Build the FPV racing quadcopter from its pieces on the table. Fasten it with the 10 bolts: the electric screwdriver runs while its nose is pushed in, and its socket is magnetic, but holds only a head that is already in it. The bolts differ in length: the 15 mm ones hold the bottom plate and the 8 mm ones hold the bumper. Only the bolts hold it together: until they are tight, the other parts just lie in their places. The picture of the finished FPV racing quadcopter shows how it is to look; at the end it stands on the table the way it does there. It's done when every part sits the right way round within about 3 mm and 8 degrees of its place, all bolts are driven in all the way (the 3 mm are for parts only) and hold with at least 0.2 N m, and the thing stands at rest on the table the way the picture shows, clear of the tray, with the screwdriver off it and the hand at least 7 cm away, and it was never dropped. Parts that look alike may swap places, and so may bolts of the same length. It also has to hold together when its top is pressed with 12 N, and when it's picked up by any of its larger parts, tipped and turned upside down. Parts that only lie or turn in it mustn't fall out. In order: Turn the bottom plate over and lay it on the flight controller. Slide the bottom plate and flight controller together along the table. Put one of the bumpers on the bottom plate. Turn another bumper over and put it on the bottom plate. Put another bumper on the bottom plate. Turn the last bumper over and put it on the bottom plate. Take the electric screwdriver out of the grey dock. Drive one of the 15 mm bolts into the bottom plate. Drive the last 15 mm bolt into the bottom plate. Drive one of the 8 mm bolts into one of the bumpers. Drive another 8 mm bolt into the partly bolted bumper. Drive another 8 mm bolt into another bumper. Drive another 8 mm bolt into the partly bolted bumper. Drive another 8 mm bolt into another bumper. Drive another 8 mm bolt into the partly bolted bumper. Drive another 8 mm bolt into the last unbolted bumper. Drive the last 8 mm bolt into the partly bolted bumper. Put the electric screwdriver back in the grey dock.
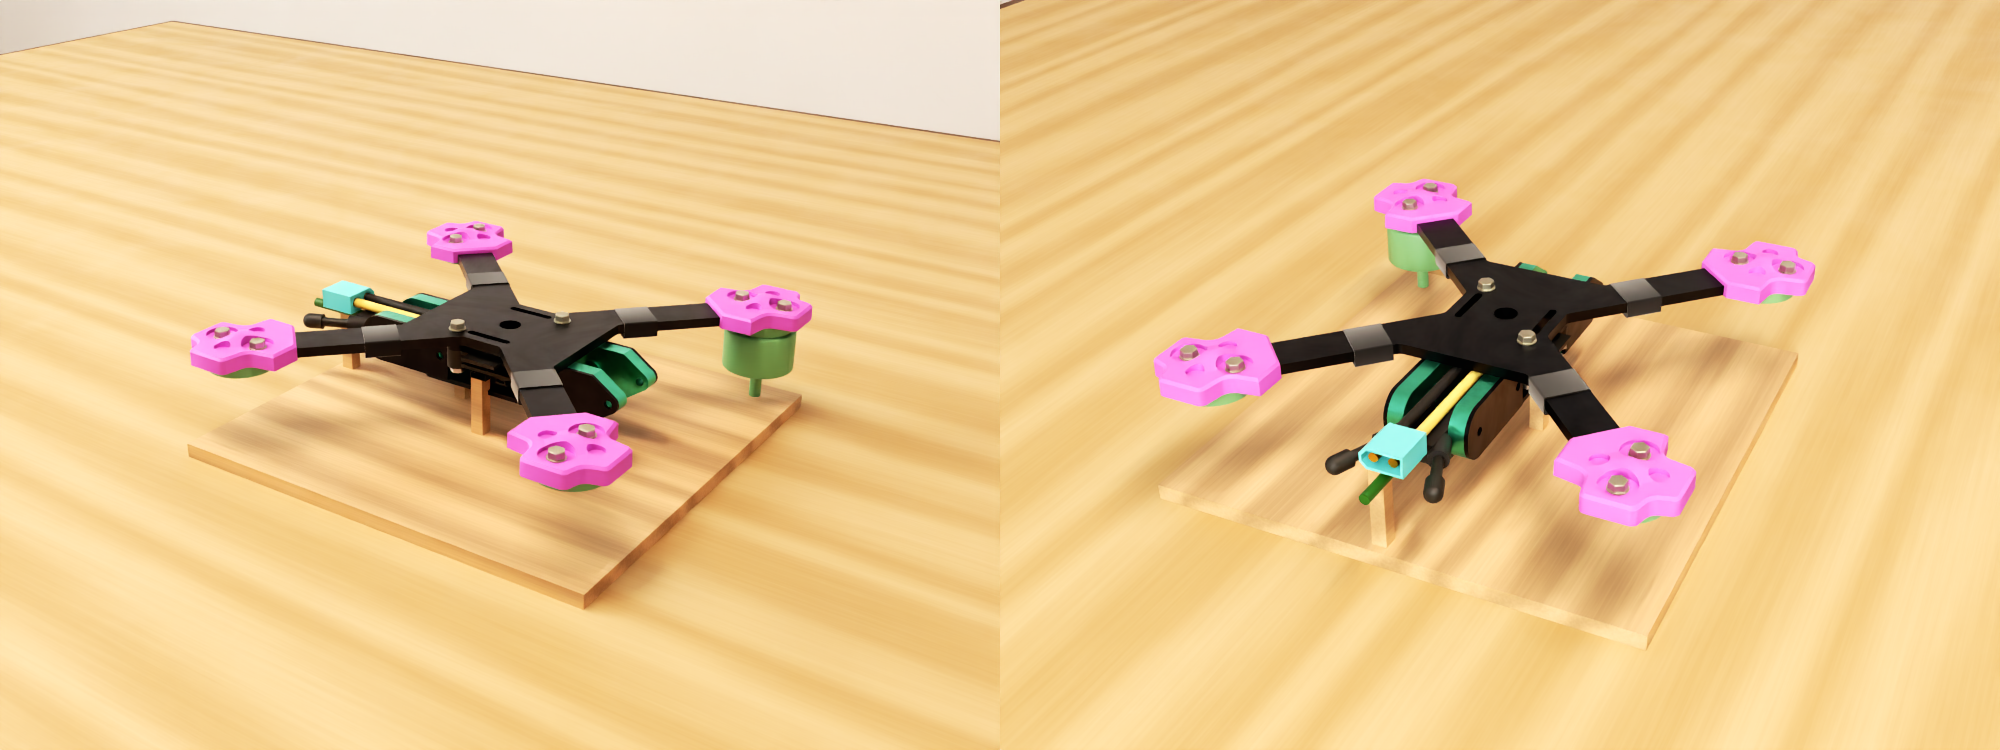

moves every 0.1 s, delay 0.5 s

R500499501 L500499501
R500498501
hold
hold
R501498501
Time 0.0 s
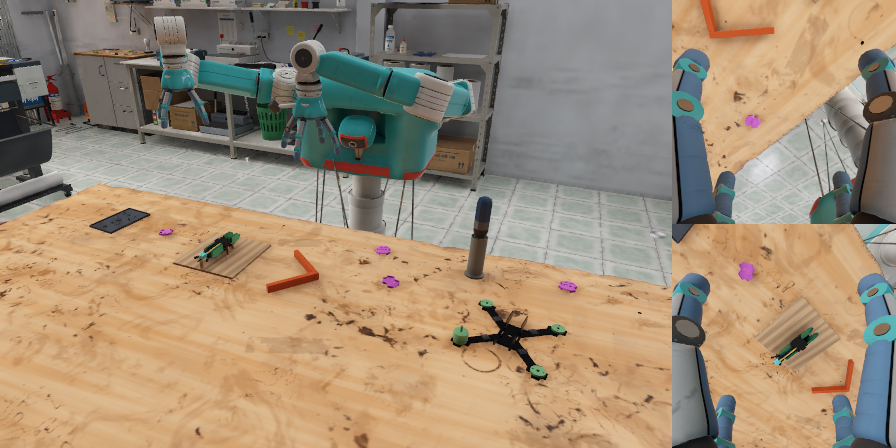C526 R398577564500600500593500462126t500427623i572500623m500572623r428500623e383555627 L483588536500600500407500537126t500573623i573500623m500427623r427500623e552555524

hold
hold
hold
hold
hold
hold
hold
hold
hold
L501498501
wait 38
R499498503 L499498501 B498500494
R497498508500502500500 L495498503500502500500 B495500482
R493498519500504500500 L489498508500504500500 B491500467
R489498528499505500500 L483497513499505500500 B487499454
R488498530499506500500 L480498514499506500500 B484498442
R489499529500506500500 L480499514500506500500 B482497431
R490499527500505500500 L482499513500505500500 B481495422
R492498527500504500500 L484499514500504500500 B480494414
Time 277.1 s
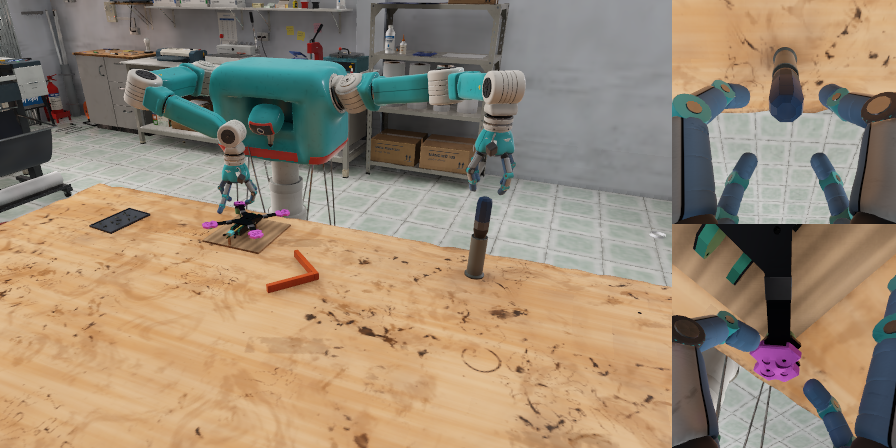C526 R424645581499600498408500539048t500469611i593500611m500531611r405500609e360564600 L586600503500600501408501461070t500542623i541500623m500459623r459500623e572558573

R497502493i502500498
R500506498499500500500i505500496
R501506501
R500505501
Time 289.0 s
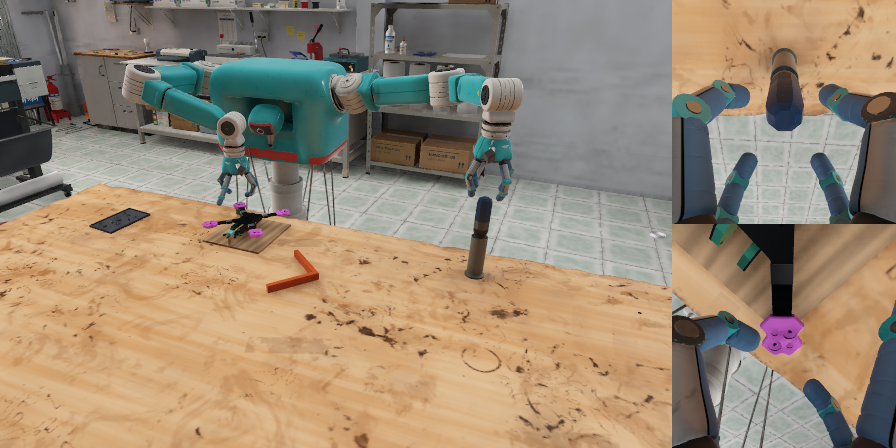C526 R425641584500600500408500539048t500469611i596500609m500531611r404500608e360561601 L586605504500600501408501461070t500542623i541500623m500459623r459500623e573559574

L500515500
L500509500
L500505500
L500502500
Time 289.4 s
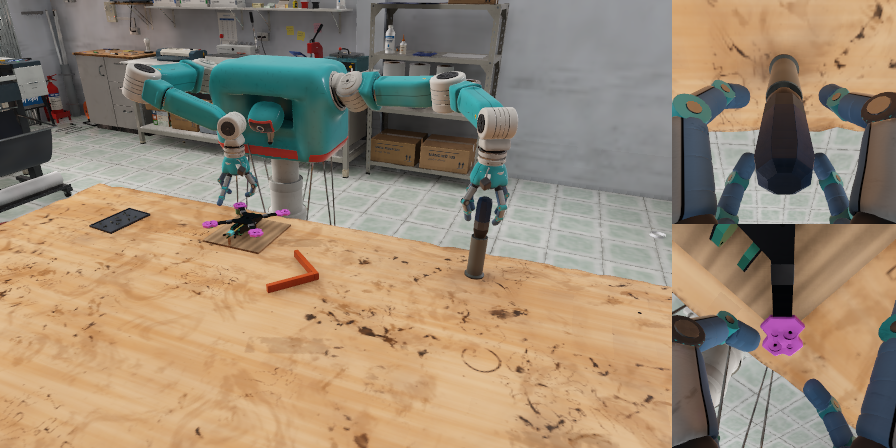C526 R425641584500600500408500539048t500469611i596500609m500531611r404500608e360561601 L586620504500600501408501461070t500542623i541500623m500459623r459500623e575562575

hold
hold
hold
hold
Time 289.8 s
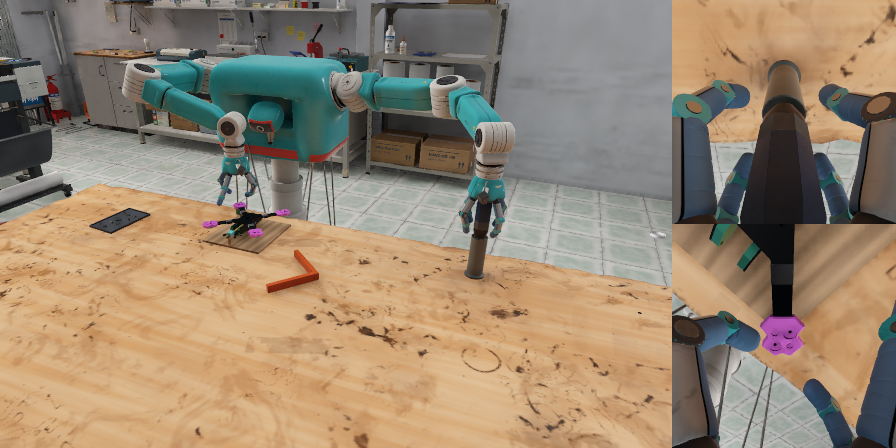C526 R425641584500600500408500539048t500469611i596500609m500531611r404500608e360560601 L586627504500600500408500460070t500542623i541500623m500459623r459500623e575565575

hold
Lt500494500i494500500m500506500r506500500
L500500500t500488500i488500500m500512500r512500500
Lt500488500i488500500m500512500r512500500
Lt500488500i488500500m500513500r513500500
L501501501t500488500i488500500m500513500r513500500
Lt500488500i488500500m500512500r512500500
Lt500494498i491500497m500509497r509500497
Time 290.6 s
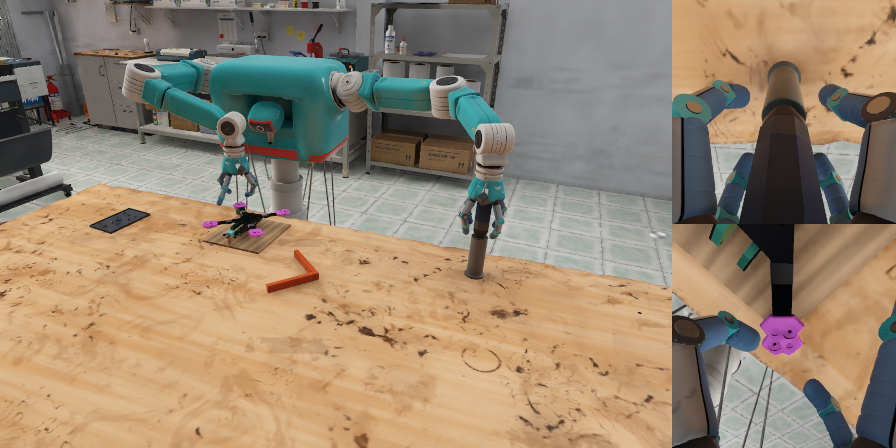C526 R425641584500600500408500539048t500469611i596500609m500531611r404500608e360560601 L586627503500600500408500460065t500539623i539500623m500461624r461500623e575565574

Lt500486493i479500490m500521489r521500489
Lt500476485i467500478m500534476r533500477
Lt500473482i464500473m500537472r537500472
Li464500473
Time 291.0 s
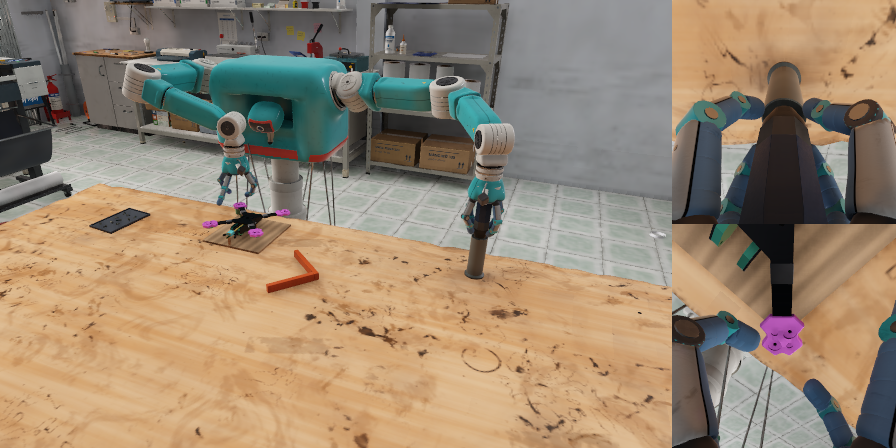C526 R425641584500600500408500539048t500469611i596500609m500531611r404500608e360560601 L586628503500600500408500460039t500526623i527500623m500474624r474500624e575565574

Lt500474483
Lr536500473
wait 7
L500497501
L500494500
L501489500
L501481500
L501474501
L500470501
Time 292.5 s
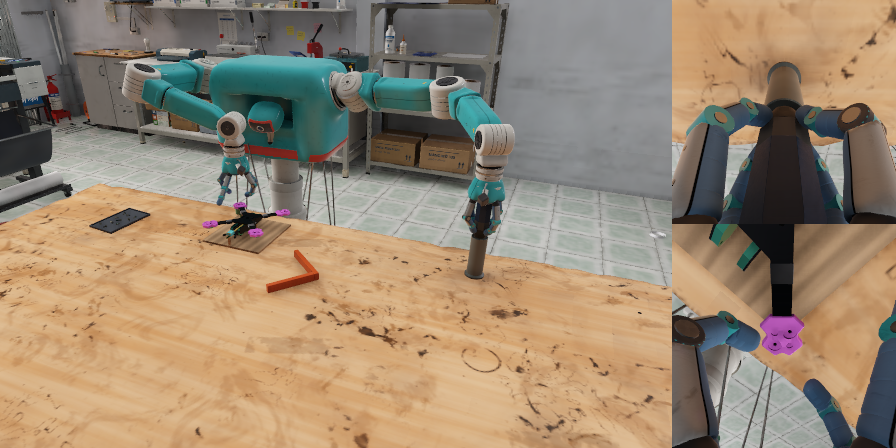C526 R425641584500600500408500539048t500469611i596500609m500531611r404500608e360560601 L586628503500600500408500460028t500521622i521500622m500479622r480500622e575565574

L499465500
L499461501
L500459501
L501460501
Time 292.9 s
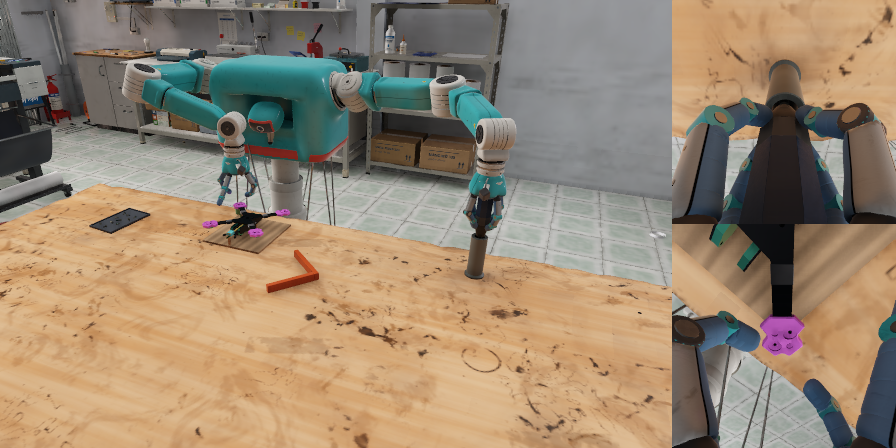C526 R425641584500600500408500539048t500469611i596500609m500531611r404500608e360560601 L586622503500600500408500460028t500521622i521500622m500479622r479500622e575563575

L500467501
L500477501
L500486501
hold
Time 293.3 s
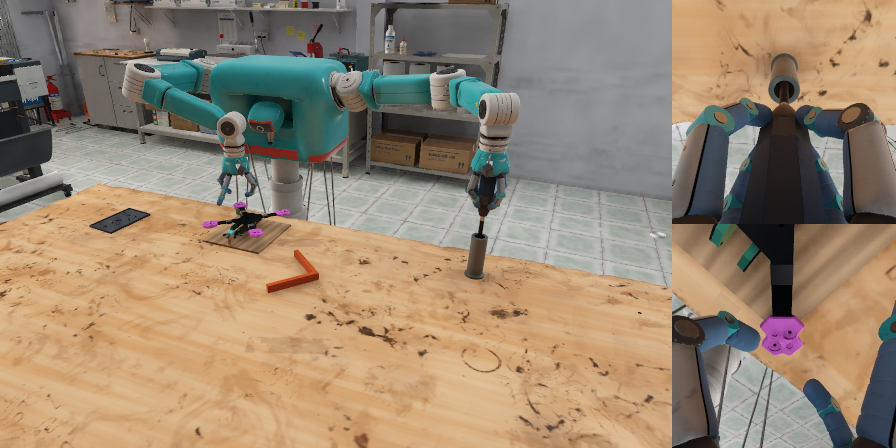C526 R425641584500600500408500539048t500469611i596500609m500531611r404500608e360560601 L586609503500600500408500460028t500521622i521500622m500479622r479500622e574560575

hold
hold
hold
hold
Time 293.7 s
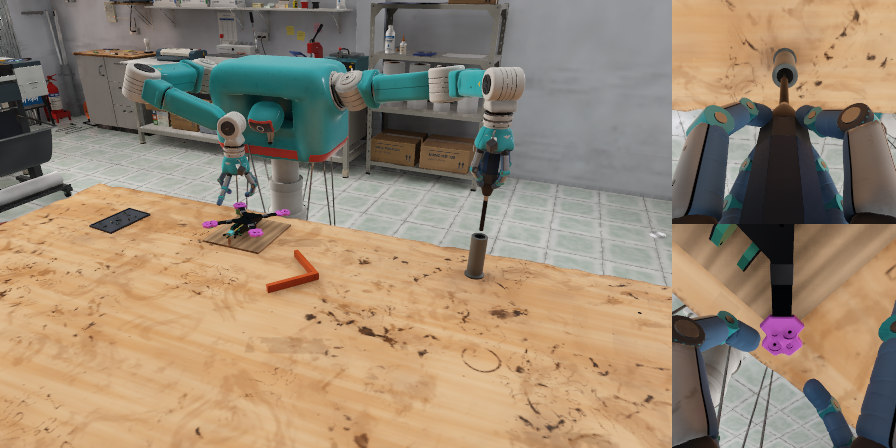C526 R425641584500600500408500539048t500469611i596500609m500531611r404500608e360560601 L586597503500600500408500460028t500521622i521500622m500479622r480500622e572556573

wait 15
Li464501473r536501473
Li464501473r536501473
R495497501t500508500m500491500 Li464501473r536501473
R487496501500498500500t500511500m500488500 Li464501473r536501473
R474495501500496500500m500488500 Li464501473r536501473
R462494502500495500500t500512500m500487500 Li464501473r536501473
R453492502500494500500t500510500m500489499 Li464501473r536501473
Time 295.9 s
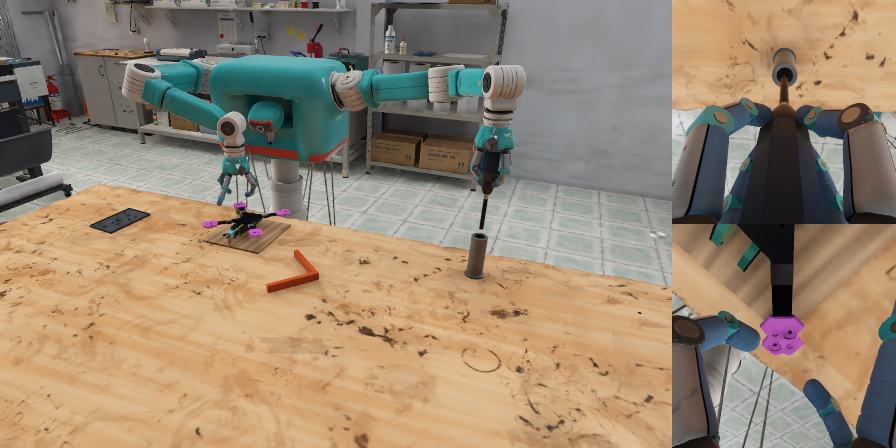C526 R425641584500600500408500539048t500469611i596500609m500531611r404500608e360560601 L586597503500600500408500460028t500521622i521500622m500479622r480500622e572556573

R449490500500493500500t500509500m500494499 Li464501473r536501473
R448490498500493500500t500503500m500495499 Li464501473r536501473
R448490497500493500500t500499499m500498499 Li464501473r536501473
R447489497500492500500t500501498i499500501m500494497r503500502 Li464501473r536501473
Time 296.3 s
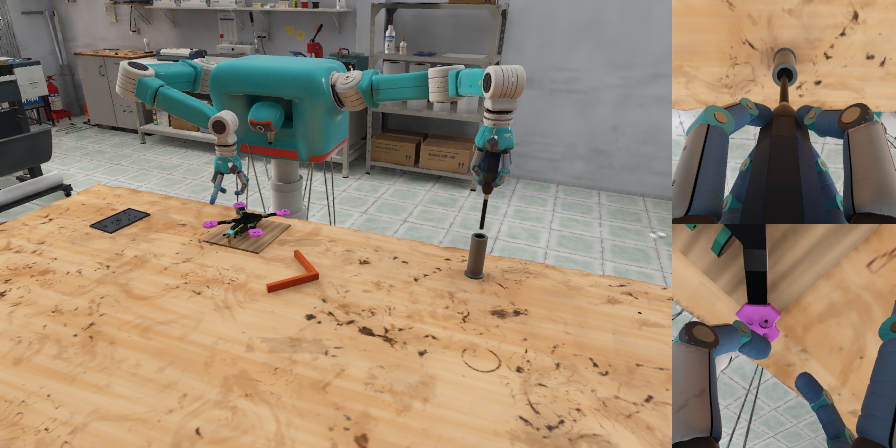C526 R417640584500600500406500535027t500479611i596500609m500520612r404500608e355559603 L586597503500600500408500460028t500521622i521500622m500479622r480500622e572556573

R446488499500492501500t500503497i496500504m500493496r505500504e471490532 Li464501473r536501473
R446488499500493501500i493500506r505500504 Li464501473r536501473
R447488499500493500500r505500504 Li464501473r536501473
R447489499501493500500t500499502i504500497m500504503r496500497 Li464501473m499536473r536501473
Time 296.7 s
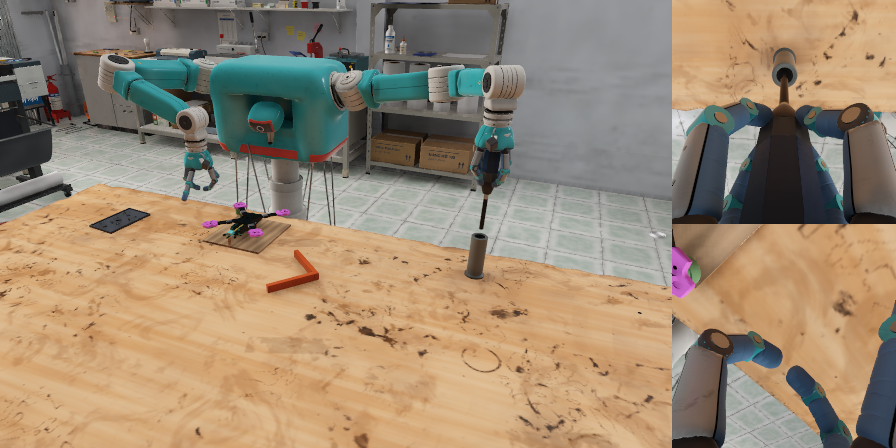C526 R392636583500600500403500524009t500488611i596500609m500511611r404500608e333556617 L586597503500600500408500460028t500521622i521500622m500479622r480500622e572556573

R447489500500493500500t500499503i504500496 Li464501473m499536473r536501473
R449489500500493500500i503500497 Li464501473m499536473r536501473
R450489500500493500500i503500497 Li464501473m499536473r536501473
R459491499500494500500i506500495e493496517 Li464501473m499536473r536501473
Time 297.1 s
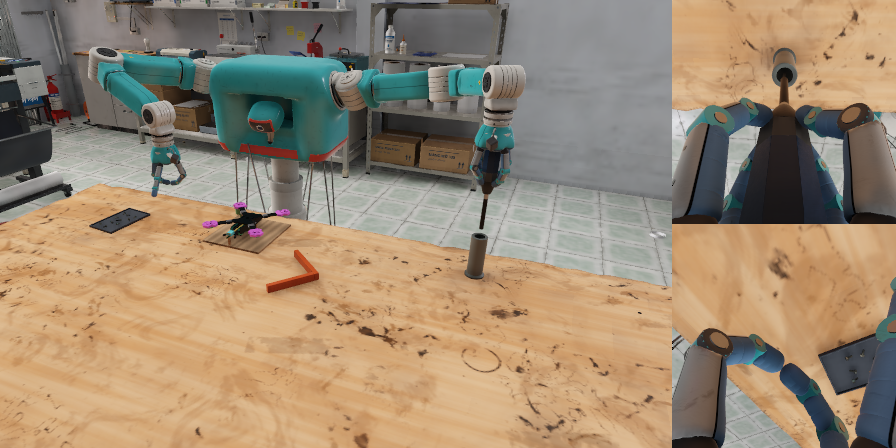C526 R372632582500600500401500515001t500491608i591500613m500505608r408500612e324553627 L586597503500600500408500460028t500521622i521500622m500479622r480500622e572556573

R472494499500495500500 Li464501473m499536473r536501473
R485495499 Li464501473m499536473r536501474
R494497501i502500498 Li464501473m499536473r536501474
Li464501473m499536473r536501473
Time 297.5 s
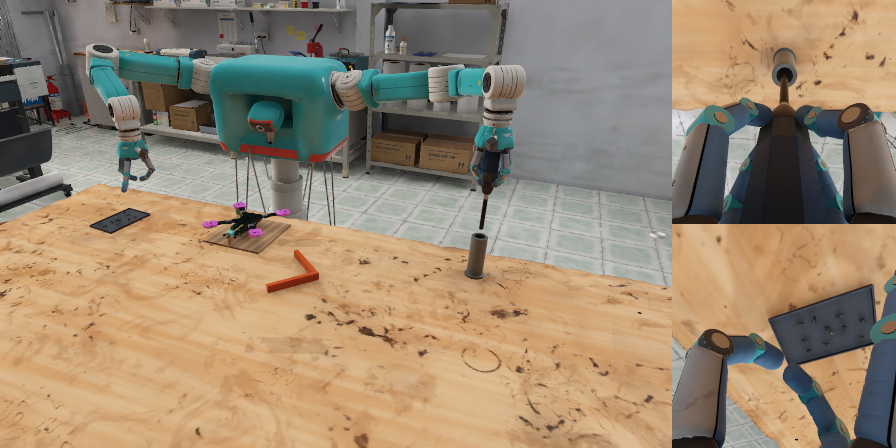C526 R350628582501600500400501504006t500490611i591500613m500509610r404500608e316552641 L586597503500600500408500460028t500521622i521500622m500479622r480500622e572556573

Li464501473m499536473r536501473
Li464501473m499536473r536501474
Ri502500498 Li464501473m499536473r536501474
Lt500474484i464501473m499536473r536501474
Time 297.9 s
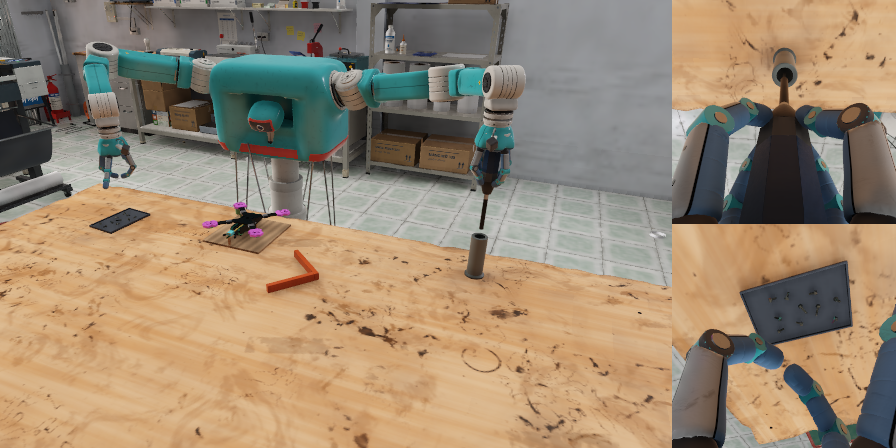C526 R339626581501600500400501498006t500490611i596500608m500509611r403500608e314551646 L586597503500600500408500460028t500521622i521500622m500479622r480500622e573555573

Li464501473m499536473r536501474
Li464501473m499536473r536501474
Li464501473m499536473r536501474
Li464501473m499536473r536501474
Li464501473m499536473r536501474
Li464501473m499536473r536501474
Li464501473m499536473r536501474
Li464501473m499536473r536501474
Li464501473m499536473r536501474
Li464501473m499536473r536501474
Li464501473m499536473r536501474
Li464501473m499536473r536501474
Li464501473m499536473r536501474
Li464501473m499536473r536501474
Li464501473m499536473r536501474
Li464501473m499536473r536501474
Li464501473m499536473r536501474
Li464501473m499536473r536501474
Li464501473m499536473r536501474
Li464501473m499536473r536501474
Li464501473m499536473r536501474
Li464501473m499536473r536501474
Li464501473m499536473r536501474
Li464501473m499536473r536501474
Li464501473m499536473r536501474
Li464501473m499536473r536501474
R499501500499495500500 Li464501473m499536473r536501474
R498505500499489500500 Li464501473m499536473r536501474
R496511500500481500500 Li464501473m499536473r536501474
R495516499500474500500 Li464501473m499536473r536501474
R494520499500469500500 Li464501473m499536473r536501474
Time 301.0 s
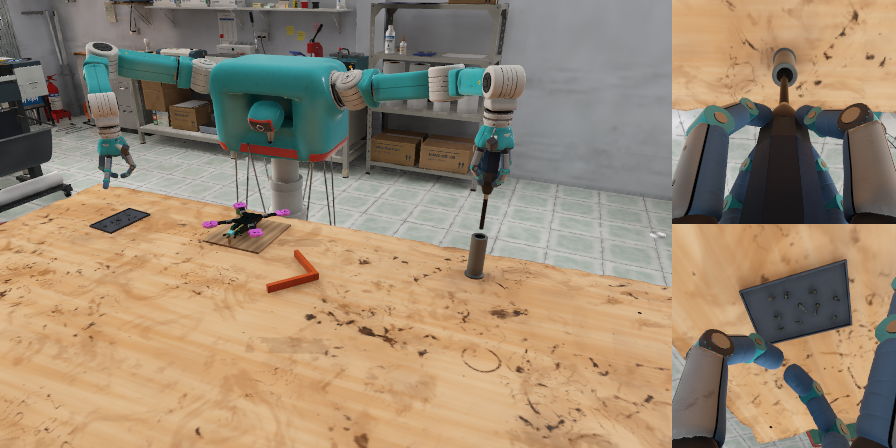C526 R339626581501600500400501499006t500490611i594500610m500509611r403500608e314551646 L586597503500600500408500460028t500521622i521500622m500479622r480500622e573555573

R493521499499466500500 Li464501473m499536473r536501474
R493522499499465500500 Li464501473m499536473r536501474
R494521499499465500500e501510496 Li464501473m499536473r536501474
R494520499499465500500 Li464501473m499536473r536501474e500501500
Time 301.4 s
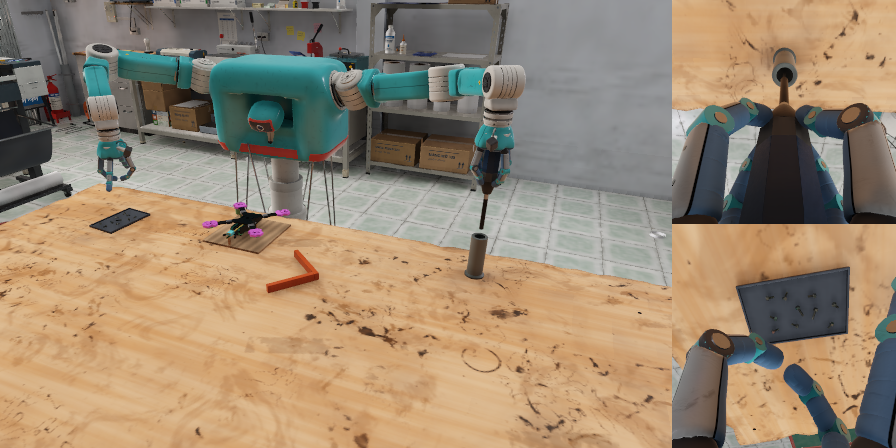C526 R338629581501600500402501483006t500490611i594500610m500509611r403500608e313553646 L586597503500600500408500460028t500521622i521500622m500479622r480500622e573555573

R494519498500465500500e501512496 Li464501473m499536473r536501474
R493518498499467501500 Li464501473m499536473r536501474e500496501
R494521500500469500500 Li464501473m499536473r536501474
R495511497499476500500 Li464501473m499536473r536501474
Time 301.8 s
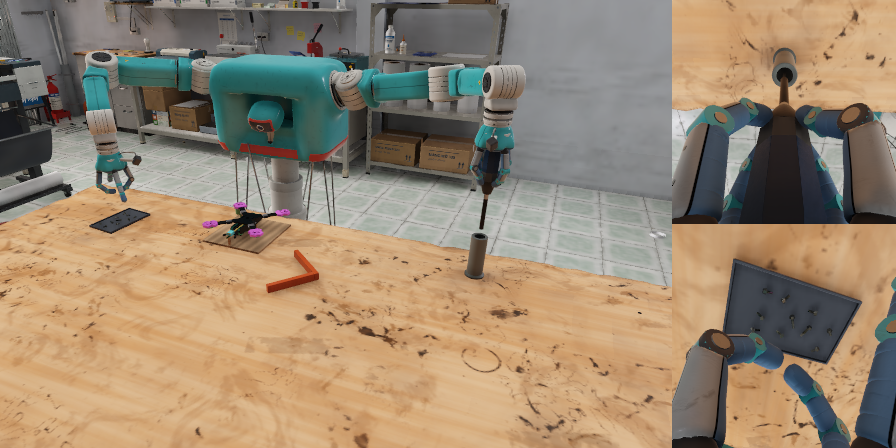C526 R335640580501600500425501433006t500490611i594500610m500509611r403500608e313559644 L586597503500600500408500460028t500521622i521500622m500479622r480500622e572556573

R497510501500484500500 Li464501473m499536473r536501474
R498503500499491500500 Li464501473m499536473r536501474
Li464501473m499536473r536501474
Li464501473m499536473r536501474
